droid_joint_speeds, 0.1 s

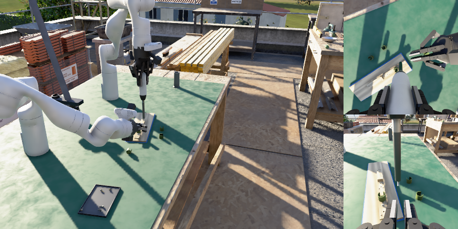R joints -52 74 -57 109 -17 36 120, 471 -165 111, 2 93 -38, 100 -2 0, 10. L joints 46 42 -2 46 1 92 -28, 468 -105 298, 0 0 -100, -33 -94 0, 32. Camera 958 -1223 702, -28 86 -42, 95 31 1

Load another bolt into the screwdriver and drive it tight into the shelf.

[-0.05, -0.69, 0.09, 0.41, -0.12, -0.54, -0.35, 0.88, -0.12, -0.45, -0.03, 0.92, 0.00, -0.47, 0.08, 1.00]
